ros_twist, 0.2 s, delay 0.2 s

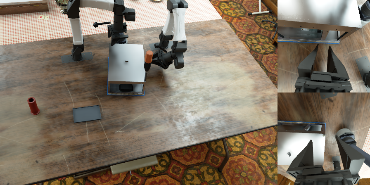R 105 -92 911, 1 -1 -100, -100 0 -1, 75. L 241 128 833, -28 -68 -68, -92 38 0, 32. Camera 1401 -410 2071, -58 25 -78, 29 95 9

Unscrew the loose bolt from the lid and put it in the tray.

right_twist: {linear: {x: 0.002, y: 0.002, z: 0.000}, angular: {x: 0.01, y: -0.02, z: -1.09}}
right_gripper: {position: 0.075}
left_twist: {linear: {x: 0.000, y: 0.000, z: 0.000}, angular: {x: 0.00, y: 0.00, z: 0.00}}
left_gripper: {position: 0.032}
